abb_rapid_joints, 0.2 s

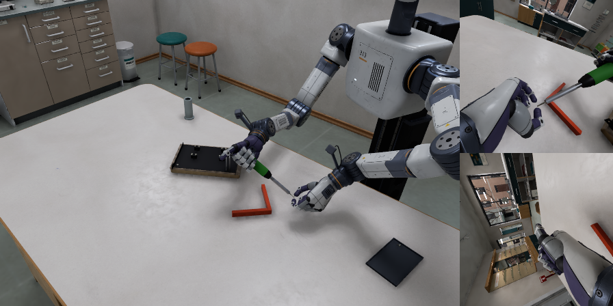R joints 31 1 -33 83 49 -20 112, 664 116 238, 29 82 48, 78 9 -62, 0, tips 54 100 78, 22 35 62, 5 29 63, -11 30 68, -28 41 75. L joints 89 51 -137 124 -9 -61 -171, 514 178 61, 48 -63 -61, -72 -68 13, 5, tips 18 -33 106, 18 -62 107, 7 -43 74, -10 -40 66, -21 -39 60. Torso joints 663. Base. Camera 1034 867 856, -32 -74 -59, -92 39 0
T_ROB_R: MoveAbsJ [30.9,0.7,-33.4,82.7,49.3,-20.2,112.3], vmax, fine, tool0;
T_ROB_R: g_MoveTo 0.0;
T_ROB_R: Set_thumb [54.1,100.4,77.8];
T_ROB_R: Set_index [22.3,34.5,61.7];
T_ROB_R: Set_middle [5.4,28.9,62.6];
T_ROB_R: Set_ring [-10.7,30.0,68.2];
T_ROB_R: Set_little [-28.0,40.8,74.6];
T_ROB_L: MoveAbsJ [88.9,50.8,-136.9,123.7,-9.2,-61.2,-170.5], vmax, fine, tool0;
T_ROB_L: g_MoveTo 4.7;
T_ROB_L: Set_thumb [17.5,-32.7,106.1];
T_ROB_L: Set_index [18.0,-61.6,107.4];
T_ROB_L: Set_middle [6.5,-43.1,73.9];
T_ROB_L: Set_ring [-9.8,-39.9,66.0];
T_ROB_L: Set_little [-21.3,-39.2,59.5];
Set_torso [662.6];
Set_base [0.0,0.0,0.0];

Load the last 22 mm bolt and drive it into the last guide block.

T_ROB_R: MoveAbsJ [30.8,0.5,-33.1,82.9,48.8,-20.8,112.7], vmax, fine, tool0;
T_ROB_R: Set_index [22.5,35.5,60.7];
T_ROB_R: Set_middle [5.5,32.0,58.7];
T_ROB_R: Set_ring [-10.9,32.2,64.2];
T_ROB_R: Set_little [-28.0,40.9,72.7];
T_ROB_L: MoveAbsJ [88.9,50.8,-136.9,123.8,-9.2,-61.2,-170.5], vmax, fine, tool0;
T_ROB_L: g_MoveTo 4.3;
T_ROB_L: Set_thumb [17.6,-32.8,105.6];
T_ROB_L: Set_index [18.0,-61.5,107.3];
T_ROB_L: Set_middle [6.5,-44.0,73.9];
T_ROB_L: Set_ring [-9.9,-40.4,65.4];
T_ROB_L: Set_little [-20.9,-39.2,59.7];
